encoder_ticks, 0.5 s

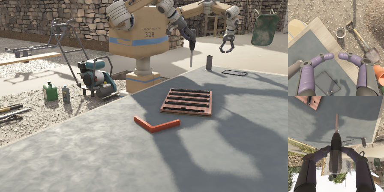R joints 104 50 -70 114 -70 11 12, 447 -155 1028, 35 58 -74, -87 50 -2, 23, tips 0 -20 146, 0 19 145. L joints 121 46 -136 72 -84 22 -17, 387 513 862, -17 12 -98, 56 83 0, 10, tips 0 13 130, 0 -13 131. Torso joints 406. Base. Camera 1097 -1405 1196, -58 75 -33, 79 61 0
3230,2613,1252,3343,1249,2170,2190,23,0,-20,146,0,19,145,3423,2571,499,2872,1095,2303,1858,10,0,13,130,0,-13,131,406,0,0,2048

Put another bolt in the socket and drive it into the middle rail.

3231,2614,1253,3344,1248,2171,2191,7,0,13,129,0,-25,116,3425,2573,499,2875,1094,2302,1859,9,0,13,130,0,-13,131,406,-10,18,1939
